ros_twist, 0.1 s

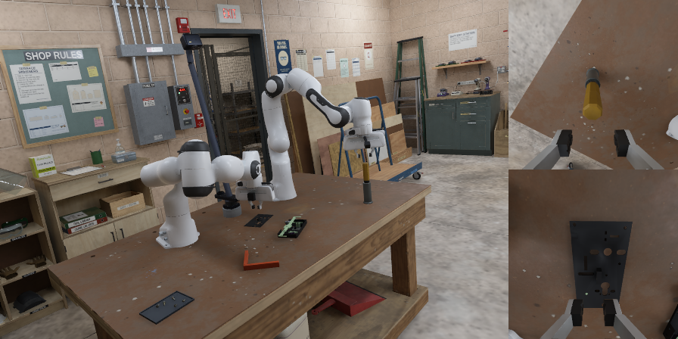R 198 1 74, -2 -2 -100, 93 38 -3, 22. L 547 461 252, -1 0 -100, -76 -65 1, 46. Camera 1510 -1163 643, -73 66 -21, 69 72 -13

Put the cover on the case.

right_twist: {linear: {x: 0.005, y: 0.002, z: -0.021}, angular: {x: 0.00, y: 0.00, z: 0.00}}
right_gripper: {position: 0.022}
left_twist: {linear: {x: 0.000, y: 0.000, z: 0.000}, angular: {x: 0.00, y: 0.00, z: 0.00}}
left_gripper: {position: 0.046}
